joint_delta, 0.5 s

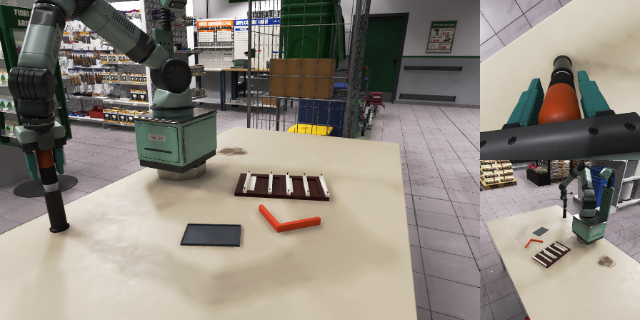R joints 120 47 37 105 -49 49 -35, -62 -498 164, -14 5 -99, 34 94 0, 48. Camera 700 -980 450, -39 86 -32, 91 41 0

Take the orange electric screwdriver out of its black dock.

R539500523512520465472500
